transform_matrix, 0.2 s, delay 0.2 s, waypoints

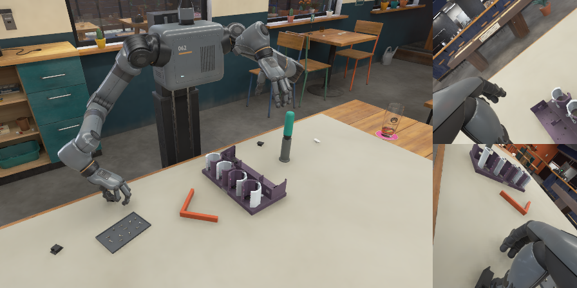R 320 -466 27, 0 0 -100, 67 74 0, 46, tips 16 16 123, 26 78 125, 6 78 125, -13 40 67. L 485 77 341, 0 0 -100, -100 0 0, 96, tips 17 13 122, 29 -106 123, 6 -107 125, -18 -107 121. Base. Camera 1192 -603 731, -72 47 -51, 55 84 -1
right matrix: -0.739 0.674 0.004 0.320 0.674 0.739 0.001 -0.466 -0.002 0.004 -1.000 0.027; gripper: 0.046; thumb: 0.016 0.016 0.123; index: 0.026 0.078 0.125; middle: 0.006 0.078 0.125; ring: -0.013 0.040 0.067
left matrix: 0.000 -1.000 -0.002 0.485 -1.000 0.000 0.000 0.077 0.000 0.002 -1.000 0.341; gripper: 0.096; thumb: 0.017 0.013 0.122; index: 0.029 -0.106 0.123; middle: 0.006 -0.107 0.125; ring: -0.018 -0.107 0.121
base: 0.000 0.000 0.000

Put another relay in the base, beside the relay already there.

right matrix: -0.745 0.667 -0.001 0.311 0.667 0.745 -0.005 -0.457 -0.002 -0.004 -1.000 0.034; thumb: 0.016 0.015 0.123; middle: 0.006 0.078 0.124
left matrix: -0.005 -1.000 0.002 0.485 -1.000 0.005 -0.005 0.077 0.005 -0.002 -1.000 0.341
